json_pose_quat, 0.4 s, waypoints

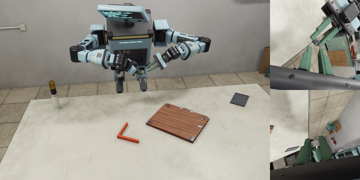R 446 44 200, -38 67 -64, -92 -28 27, 20. L 432 99 216, 12 -88 -46, -55 -45 71, 16. Base. Camera 1973 -93 995, -85 5 -52, 8 100 -3
{"right": {"position": [0.446, 0.044, 0.200], "rotation": [0.144, -0.692, 0.584, 0.399], "gripper": 0.020}, "left": {"position": [0.432, 0.099, 0.216], "rotation": [0.479, 0.827, -0.216, 0.200], "gripper": 0.016}, "base": [0.000, 0.000, 0.000]}

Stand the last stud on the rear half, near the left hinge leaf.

{"right": {"position": [0.447, 0.044, 0.200], "gripper": 0.000}, "left": {"position": [0.437, 0.074, 0.203]}}
